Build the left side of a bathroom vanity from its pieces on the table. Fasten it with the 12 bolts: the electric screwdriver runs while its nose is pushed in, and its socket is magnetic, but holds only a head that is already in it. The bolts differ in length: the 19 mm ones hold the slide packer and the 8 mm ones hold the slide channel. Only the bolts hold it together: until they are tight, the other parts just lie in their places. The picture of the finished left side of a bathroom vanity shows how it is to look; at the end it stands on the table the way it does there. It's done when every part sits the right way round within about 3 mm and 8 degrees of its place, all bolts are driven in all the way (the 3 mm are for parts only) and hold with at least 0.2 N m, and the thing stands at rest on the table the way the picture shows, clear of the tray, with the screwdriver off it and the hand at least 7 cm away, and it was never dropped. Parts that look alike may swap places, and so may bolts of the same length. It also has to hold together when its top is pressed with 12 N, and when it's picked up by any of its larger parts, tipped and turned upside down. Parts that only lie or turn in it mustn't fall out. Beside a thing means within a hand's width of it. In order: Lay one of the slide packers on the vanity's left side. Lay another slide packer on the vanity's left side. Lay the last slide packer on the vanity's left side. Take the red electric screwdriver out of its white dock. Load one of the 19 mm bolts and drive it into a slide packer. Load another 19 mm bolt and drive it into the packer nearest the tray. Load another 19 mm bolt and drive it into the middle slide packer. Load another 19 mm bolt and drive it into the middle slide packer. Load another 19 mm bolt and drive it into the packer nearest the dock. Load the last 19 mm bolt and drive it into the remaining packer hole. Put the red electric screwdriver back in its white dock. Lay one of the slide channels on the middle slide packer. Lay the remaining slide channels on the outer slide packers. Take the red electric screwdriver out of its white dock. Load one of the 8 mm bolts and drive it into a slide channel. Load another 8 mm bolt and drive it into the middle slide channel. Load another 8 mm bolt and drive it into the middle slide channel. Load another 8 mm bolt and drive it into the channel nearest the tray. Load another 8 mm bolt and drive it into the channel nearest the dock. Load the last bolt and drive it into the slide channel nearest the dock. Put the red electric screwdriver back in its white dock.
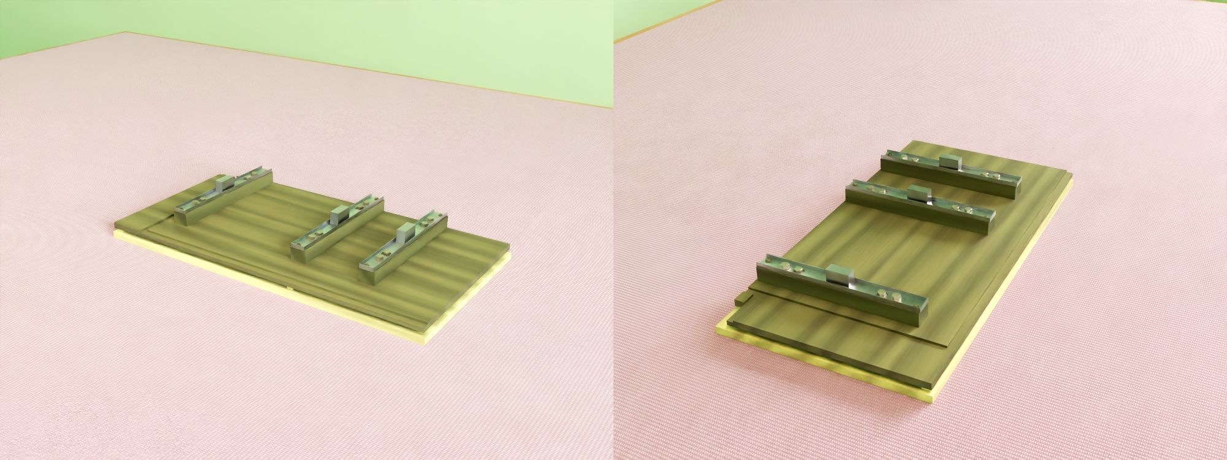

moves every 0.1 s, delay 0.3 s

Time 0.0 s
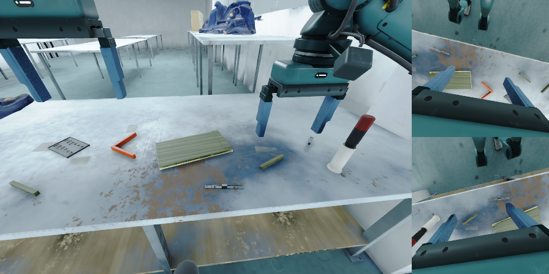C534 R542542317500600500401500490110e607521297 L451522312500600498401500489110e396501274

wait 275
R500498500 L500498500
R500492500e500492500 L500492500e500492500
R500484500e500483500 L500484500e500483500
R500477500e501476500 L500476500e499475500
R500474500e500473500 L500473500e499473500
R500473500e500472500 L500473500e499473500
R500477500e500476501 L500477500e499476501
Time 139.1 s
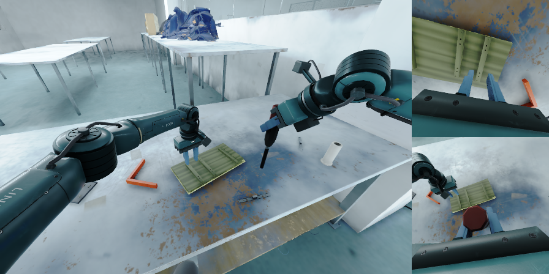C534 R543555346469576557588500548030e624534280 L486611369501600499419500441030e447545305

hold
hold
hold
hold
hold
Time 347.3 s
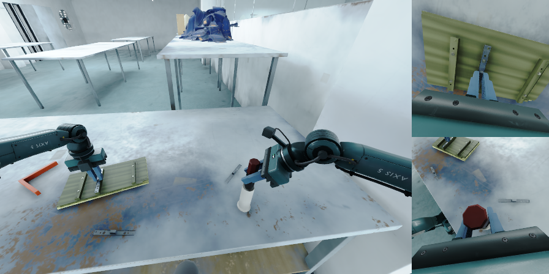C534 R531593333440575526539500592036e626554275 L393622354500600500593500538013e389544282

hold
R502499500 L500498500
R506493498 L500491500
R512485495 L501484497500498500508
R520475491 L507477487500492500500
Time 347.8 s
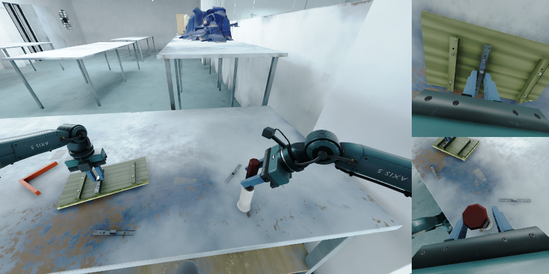C534 R531593333439575526539500592052e626554275 L393623354500600500593500538018e389544282

R524468489 L516476477500484500500
R524463489 L524484468500477500500
R521460490 L530496462500473500500
R517454491 L532503460500470500500
R515452493499501500474 L533504460500470499500
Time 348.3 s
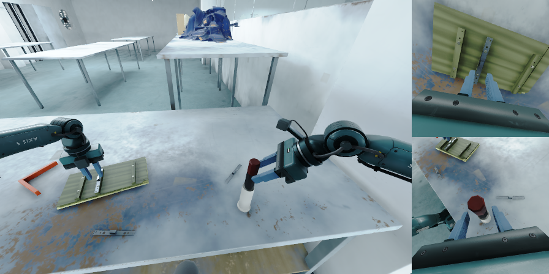C534 R538583330440575526540500592052e630548268 L396614349500600501588500548026e385539277

R513456499498505499500 L533504459500470499500e490495483
R510469507495511498500 L532505458500470499500
R502494518490521498500e492502525 L531504459500470500500
R495519526486529497500 L529503461500471500500
R490537531485533496500 L526505466500474499500
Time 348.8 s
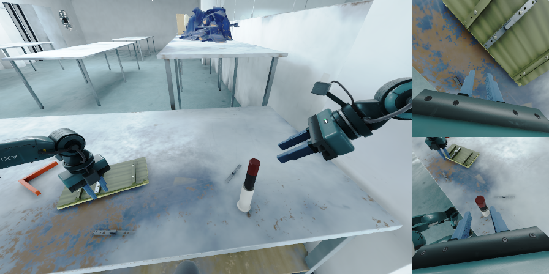C534 R548560326441576527542501591037e633542262 L412614328499600501553500585026e377536266

R487544532485535496500 L522508471499479499500
R486546532485534496500 L514513480499486499500
R487546532484534496500 L508517488500491500500
R488546532484534495500 L503516495
R488547531485534495500 L501512498
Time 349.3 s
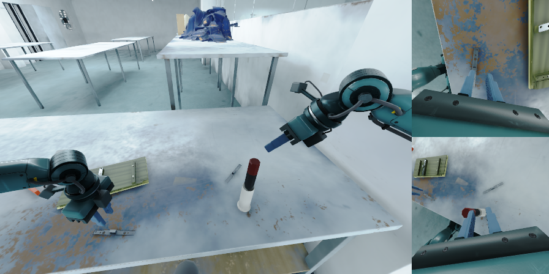C534 R546569339460586533580515558026e625546279 L427616309499600501508499600026e375536262

R488547530485534495500 L500506500
R488547530485534496500
R488545529485533496500
R488543527486532496500
R489539524488528496500
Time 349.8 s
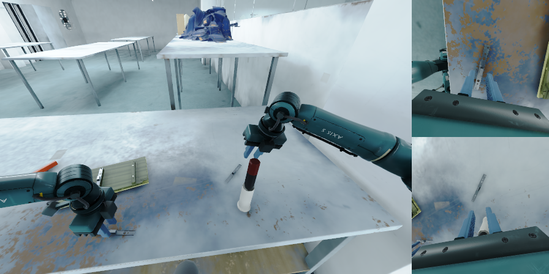C534 R539593355485596523599516497026e607554299 L429623306499600501500499600026e375539263

R491535519491522497500
R494531512494514498500
R497528507497508499500
R499521503499504500500
R499514501
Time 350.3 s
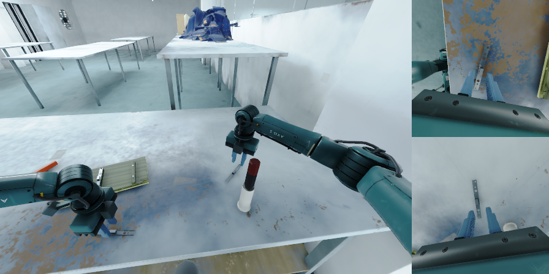C534 R534613367499600503584502445026e584561310 L429623306499600501500499600026e375539263

R500507500
R500503500
hold
hold
hold
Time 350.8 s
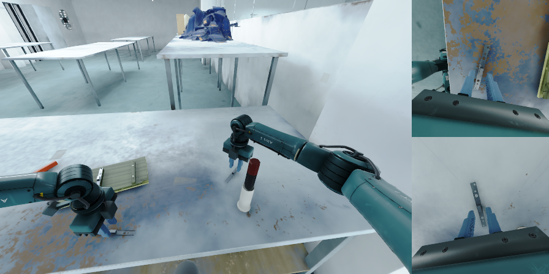C534 R533623369500600500579500439026e579564311 L429623306499600501500499600026e375539263

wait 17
L500501500
R500504501 L500504500
R500508501 L500509501
R500511501 L500511501
R499511500 L500510501
R499509499 L500509500
